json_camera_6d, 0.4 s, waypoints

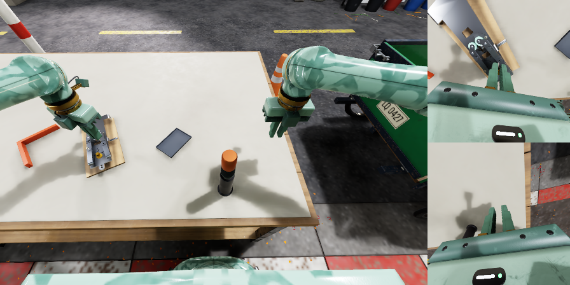R 189 -29 516, 0 58 81, 100 -2 1, 14. L -378 -25 541, 0 58 82, 96 24 -17, 6. Base. Camera 524, 0 -58 -81
{"right": {"position": [0.189, -0.029, 0.516], "rotation": [-0.023, -0.812, 0.583, 1.000, -0.020, 0.011], "gripper": 0.014}, "left": {"position": [-0.378, -0.025, 0.541], "rotation": [0.292, -0.780, 0.553, 0.957, 0.239, -0.167], "gripper": 0.006}, "base": [0.000, 0.000, 0.000]}

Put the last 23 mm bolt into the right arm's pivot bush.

{"right": {"position": [0.189, -0.029, 0.516], "rotation": [-0.023, -0.812, 0.583, 1.000, -0.020, 0.011], "gripper": 0.014}, "left": {"position": [-0.376, -0.020, 0.548], "rotation": [0.292, -0.778, 0.556, 0.956, 0.244, -0.161], "gripper": 0.000}, "base": [0.000, 0.000, 0.000]}
